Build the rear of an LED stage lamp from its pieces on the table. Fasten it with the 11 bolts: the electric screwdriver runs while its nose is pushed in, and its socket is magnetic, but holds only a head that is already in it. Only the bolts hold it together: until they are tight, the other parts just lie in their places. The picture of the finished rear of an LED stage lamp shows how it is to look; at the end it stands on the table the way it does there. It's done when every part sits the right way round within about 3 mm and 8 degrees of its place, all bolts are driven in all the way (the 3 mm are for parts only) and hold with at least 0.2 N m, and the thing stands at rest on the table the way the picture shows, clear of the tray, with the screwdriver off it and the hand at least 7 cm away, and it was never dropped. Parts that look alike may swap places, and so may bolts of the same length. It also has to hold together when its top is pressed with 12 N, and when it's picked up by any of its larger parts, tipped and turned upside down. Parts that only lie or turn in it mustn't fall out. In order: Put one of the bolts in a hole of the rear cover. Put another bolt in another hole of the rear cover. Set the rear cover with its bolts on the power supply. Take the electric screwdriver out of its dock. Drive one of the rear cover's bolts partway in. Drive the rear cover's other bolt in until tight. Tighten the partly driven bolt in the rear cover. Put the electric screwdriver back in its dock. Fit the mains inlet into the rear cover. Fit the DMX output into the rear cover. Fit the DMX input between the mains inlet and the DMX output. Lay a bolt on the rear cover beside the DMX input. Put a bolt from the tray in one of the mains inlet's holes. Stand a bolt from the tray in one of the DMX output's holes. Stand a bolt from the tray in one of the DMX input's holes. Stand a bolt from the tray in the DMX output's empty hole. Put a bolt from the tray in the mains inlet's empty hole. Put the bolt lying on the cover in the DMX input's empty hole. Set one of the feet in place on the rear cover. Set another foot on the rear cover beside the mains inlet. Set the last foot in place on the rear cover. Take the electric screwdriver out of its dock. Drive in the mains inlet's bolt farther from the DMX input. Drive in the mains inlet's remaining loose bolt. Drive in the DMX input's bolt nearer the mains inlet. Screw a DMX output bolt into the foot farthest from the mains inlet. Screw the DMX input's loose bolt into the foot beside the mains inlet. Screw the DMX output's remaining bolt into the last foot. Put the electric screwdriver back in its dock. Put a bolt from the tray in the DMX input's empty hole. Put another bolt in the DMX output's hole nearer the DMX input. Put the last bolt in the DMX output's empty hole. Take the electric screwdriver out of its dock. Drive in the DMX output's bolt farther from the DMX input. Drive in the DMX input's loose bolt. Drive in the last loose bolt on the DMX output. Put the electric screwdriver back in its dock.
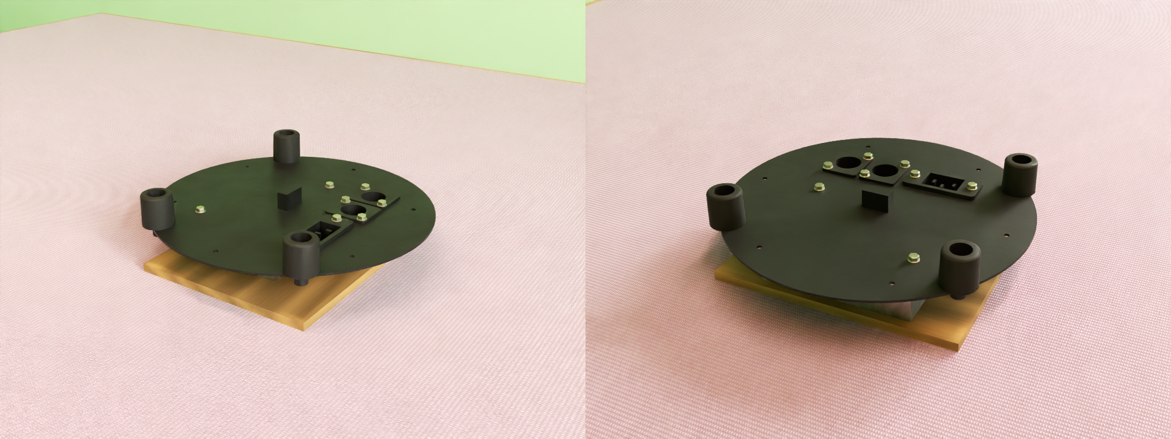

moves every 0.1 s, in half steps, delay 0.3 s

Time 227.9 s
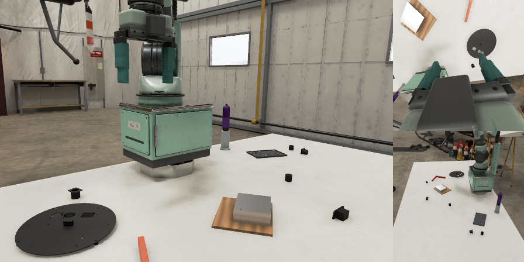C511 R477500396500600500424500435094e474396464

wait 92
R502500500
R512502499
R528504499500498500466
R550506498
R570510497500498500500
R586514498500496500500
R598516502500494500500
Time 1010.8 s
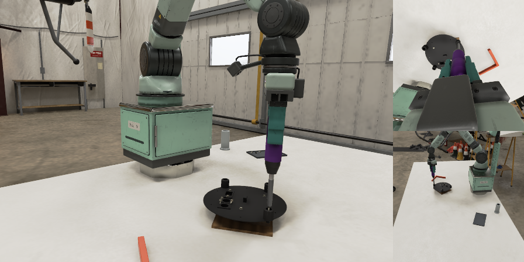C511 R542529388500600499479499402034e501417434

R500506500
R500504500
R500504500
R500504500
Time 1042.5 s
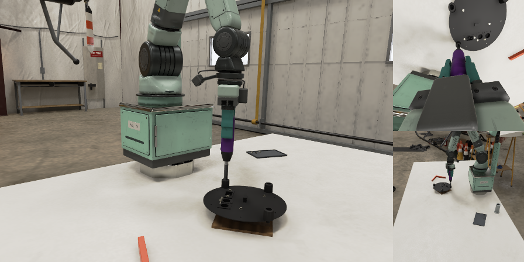C511 R524535431500600500479500402033e496403454

hold
hold
hold
hold
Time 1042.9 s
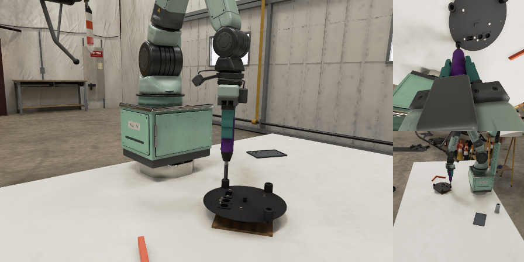C511 R524535431500600500479500402033e496403454

hold
hold
hold
hold
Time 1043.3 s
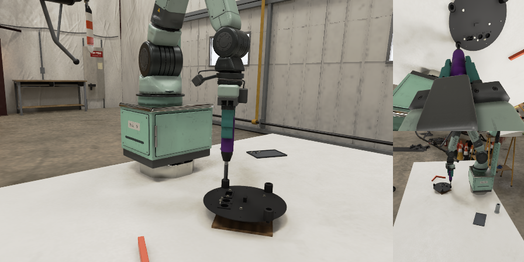C511 R524535431500600500479500402033e496403454

R500500502
R500490502
R500480502
R498472498
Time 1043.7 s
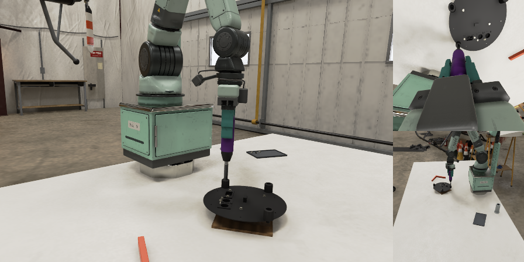C511 R524535431500600500479499402033e496403454

R498462490
R495466472
R490478452
R485492433
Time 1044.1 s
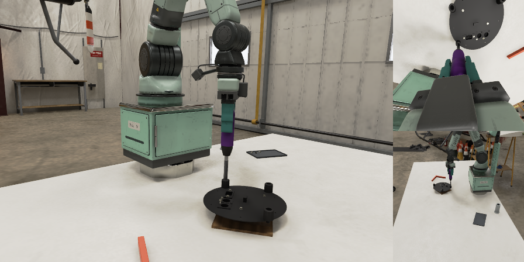C511 R523529431500600500479500402033e492400458

R482508417
R482518417
R485522431
R490518452
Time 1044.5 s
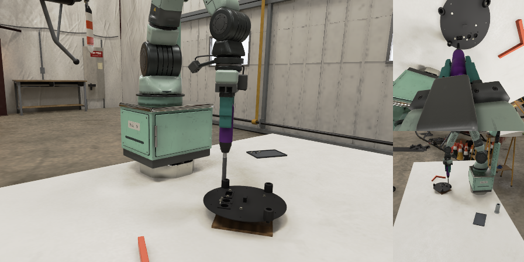C511 R521527417500600500479500402033e490402452

R495514474
R500508490
R500502498
hold
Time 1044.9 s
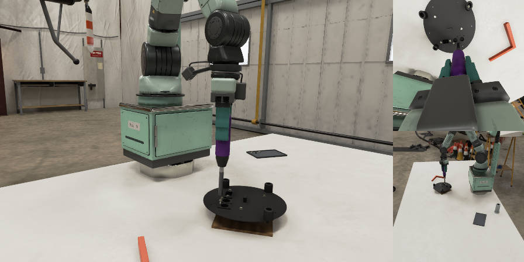C511 R518532406500600500479500402033e490406444

hold
hold
R500498500
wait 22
R502500500
R504502500
R502504498
R500504498
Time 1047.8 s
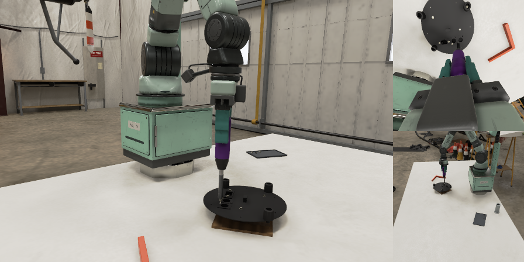C511 R518532406500600500479500402033e490407443

R500502500
R500498500
hold
hold
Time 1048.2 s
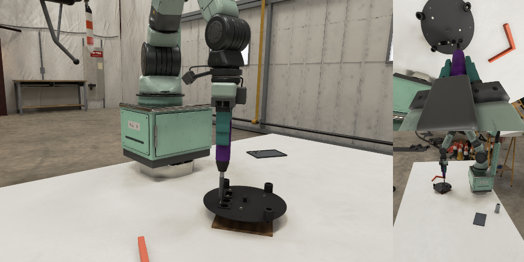C511 R518533405500600500479500402033e491407443

hold
hold
hold
hold
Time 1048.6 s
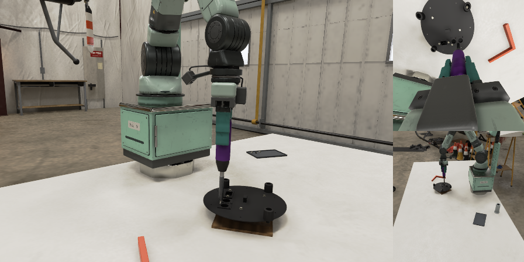C511 R518533405500600500479500402033e491407443

hold
R500500500
R500502500
R500504500
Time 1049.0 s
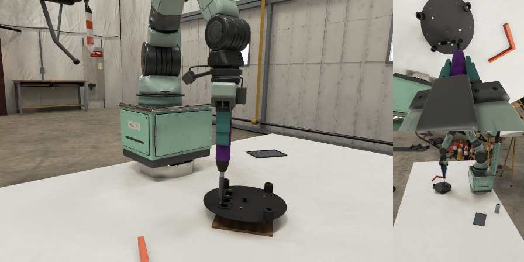C511 R518533405500600500479499402033e491407443

R500506500
hold
hold
R500500500
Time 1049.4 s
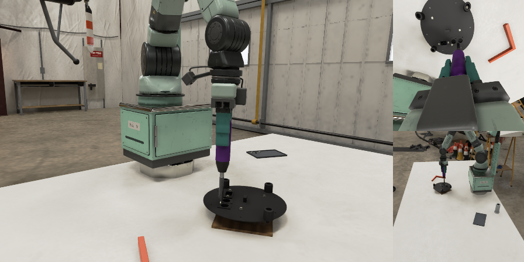C511 R518534405499600500479499402033e491407442

R500496500
hold
hold
R498496500
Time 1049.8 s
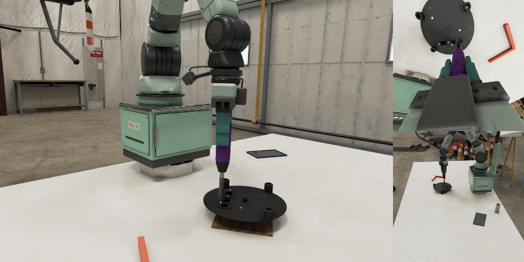C511 R518533405500600500479499402033e491407442

R498496498
R500498498
R500500500
hold
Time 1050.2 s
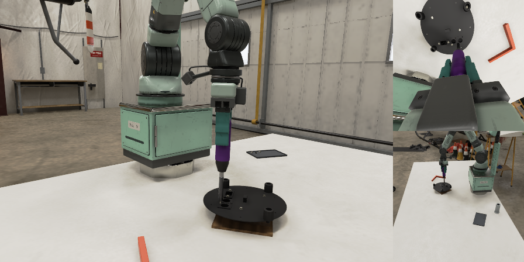C511 R518533405500600500479499402033e491407443

R500500500
hold
hold
hold
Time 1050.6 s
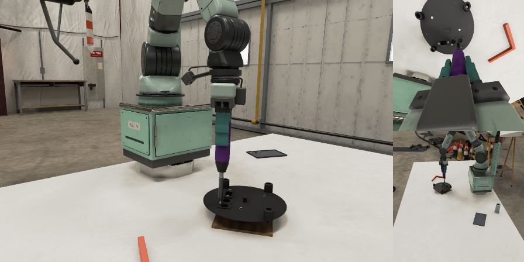C511 R518534405500600500479499402033e491407442

hold
hold
R500494500
R500490500
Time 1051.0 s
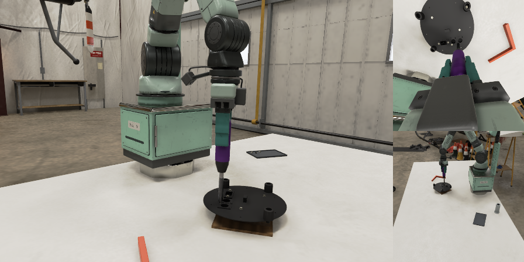C511 R518534405500600500479500402033e491407442

R502480502
R508470506
R525466513
R543466524
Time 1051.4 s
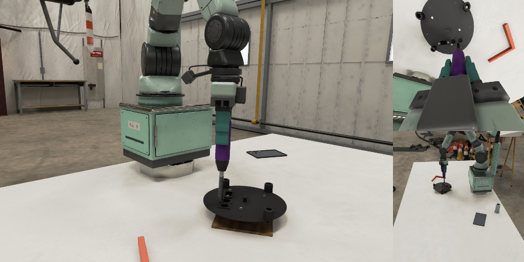C511 R518532405500600500479500402033e490407444

R566470537
R580478547
R590488550
R588496550
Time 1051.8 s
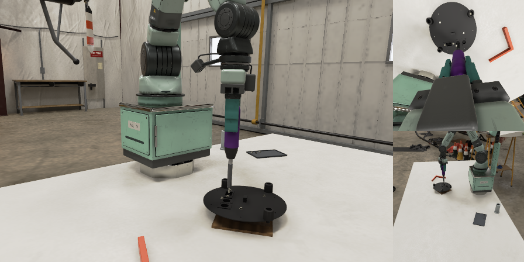C511 R527525410500600499479499402033e492404450

R578504547
R564508537
R543508524
R523506513
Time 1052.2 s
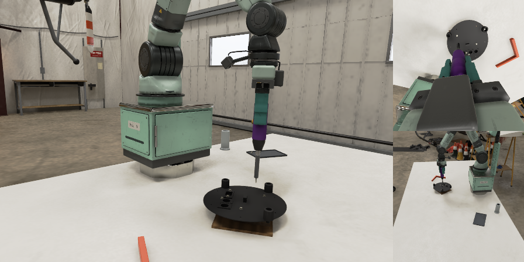C511 R547524422499600499479499402033e501405453

R510504506
hold
R500498500
hold
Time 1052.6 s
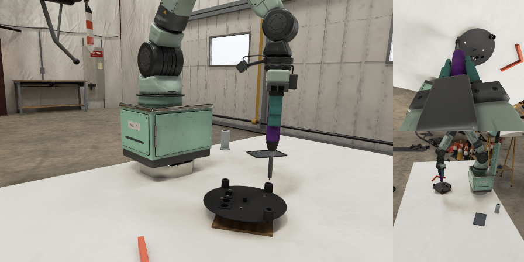C511 R552526424500600499479499402033e505406453

hold
hold
hold
hold
hold
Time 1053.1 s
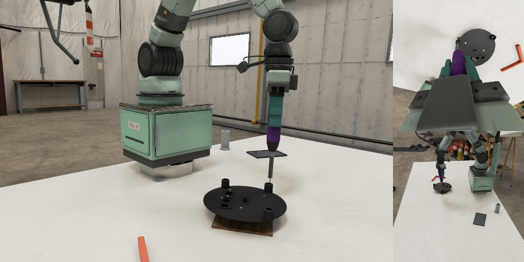C511 R552526424500600499479499402033e505406453

hold
hold
hold
hold
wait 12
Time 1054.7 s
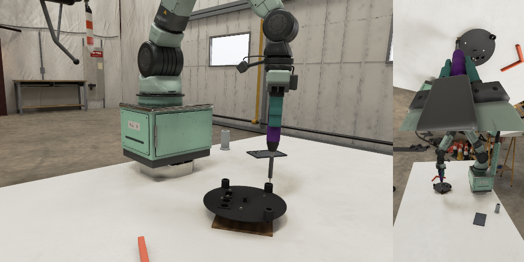C511 R552526424500600499479499402033e505406453

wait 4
R500500500
R498504500
R498508502
R500508502
R500508502
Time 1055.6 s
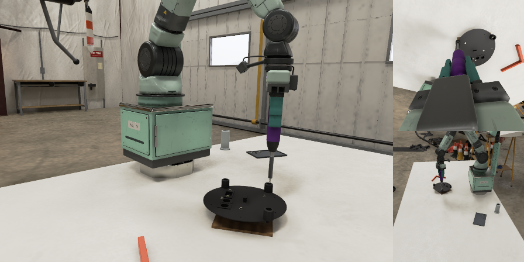C511 R552527425500600500479499402033e505407453

R500508500
R500510500
R500508500
R498506500
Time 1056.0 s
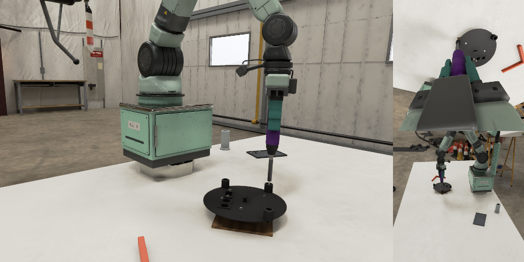C511 R552529425500600499479499402033e507407452

R500506500
R500506500
R500504500
R500506500
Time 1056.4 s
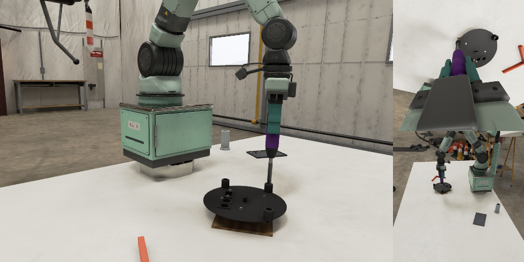C511 R552531425500600499479499402033e508408451

R500504500
R500502500
hold
R500500500
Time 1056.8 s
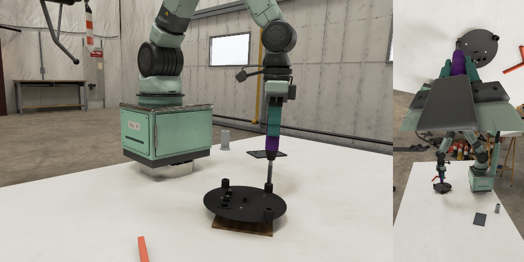C511 R552532425500600499479499402033e508409451

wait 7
R500496500
R500494500
R500494498
R500496496
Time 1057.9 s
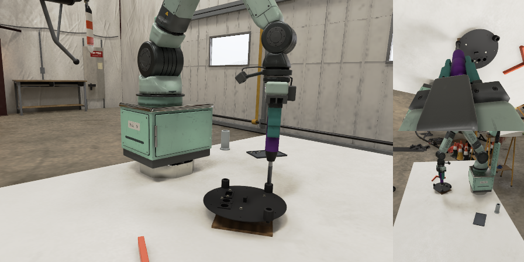C511 R551532425500600499479499402033e508409450

hold
hold
hold
hold
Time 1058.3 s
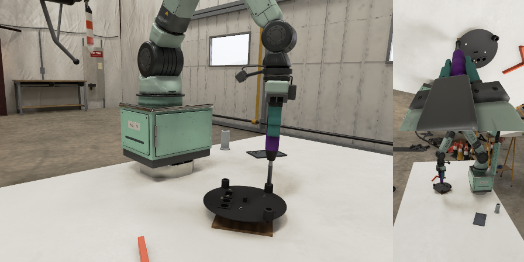C511 R551532424500600500479499402033e508409450

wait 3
R502500500
R502504498
R500508498
R500510500
R500510500
R500508500
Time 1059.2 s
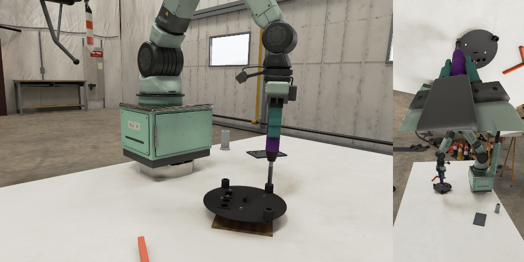C511 R552533424500600500479500402033e509409450

hold
hold
R500508500
hold
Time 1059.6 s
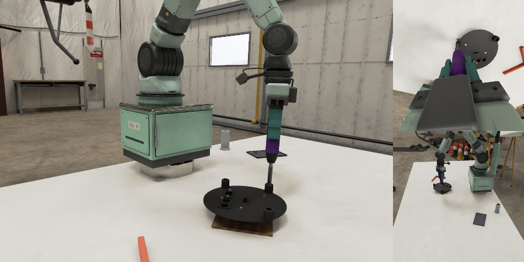C511 R552533424499600500479500402033e509410449

hold
hold
hold
R500508500
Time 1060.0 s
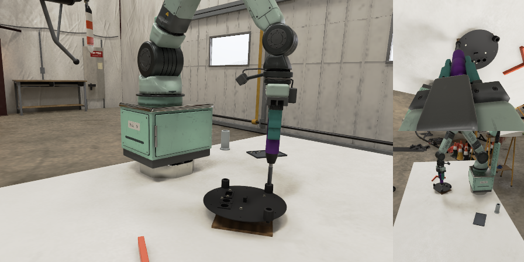C511 R552534424499600500479500402033e509410449

hold
hold
hold
hold
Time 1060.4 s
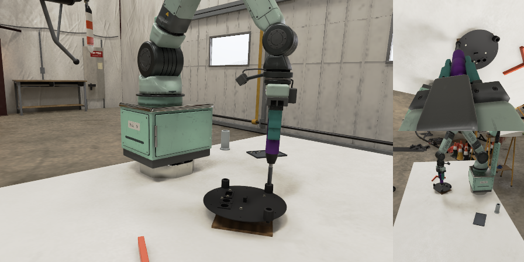C511 R552534424499600500479500402033e509410449

R500508500
hold
hold
hold
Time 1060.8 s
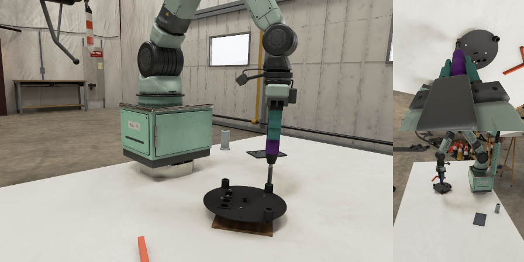C511 R552534424499600500479500402033e509410449

hold
hold
hold
hold
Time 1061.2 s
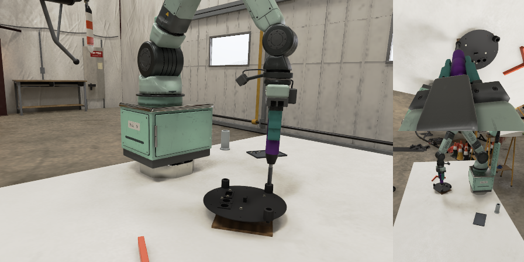C511 R552534424499600500479500402033e510410449

hold
R500508500
hold
hold
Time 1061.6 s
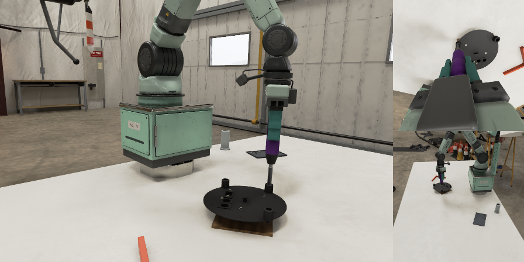C511 R552534424499600500479500402033e510410449

hold
hold
R500508500
hold
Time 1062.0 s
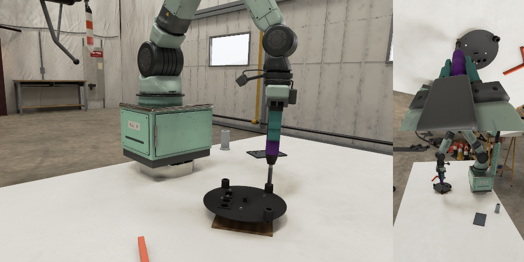C511 R552534424499600500479500402033e510410449

hold
hold
R500508500
hold
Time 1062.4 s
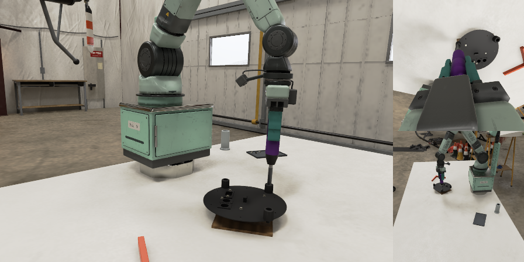C511 R552534424499600500479500402033e510410449

hold
hold
hold
R500508500
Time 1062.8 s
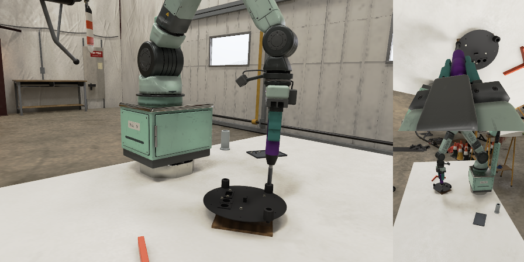C511 R552535424499600500479500402033e510411449

hold
hold
hold
hold
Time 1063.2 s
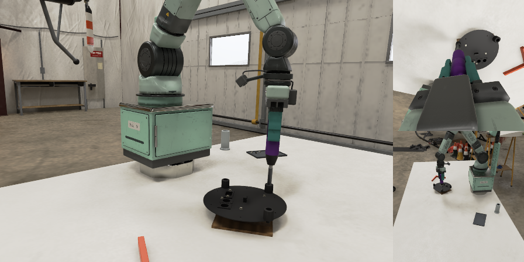C511 R552535424499600500479500402033e510411449

R500508500
hold
hold
hold
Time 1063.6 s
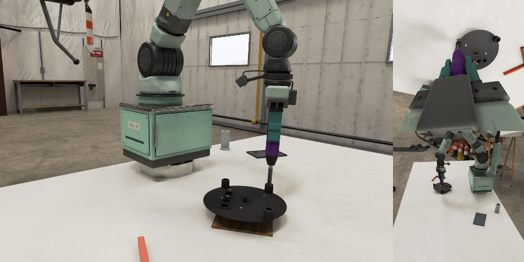C511 R552535424499600500479500402033e510411449

R500508500
hold
hold
hold
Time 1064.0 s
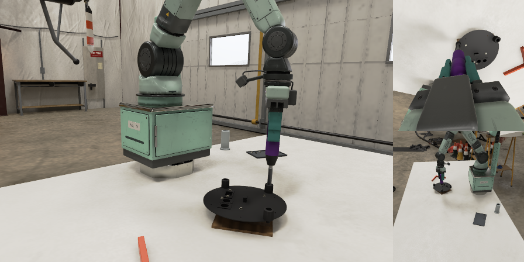C511 R552535424499600500480500402033e510411449

hold
hold
hold
Re510502504
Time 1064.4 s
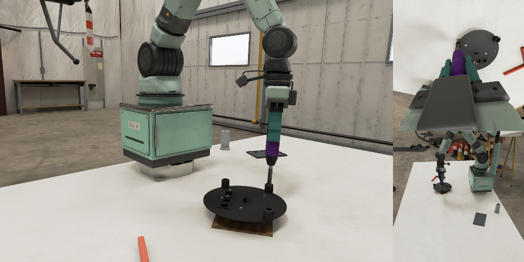C511 R552535424499600500479500402033e510411449

hold
R500508502
hold
hold
hold
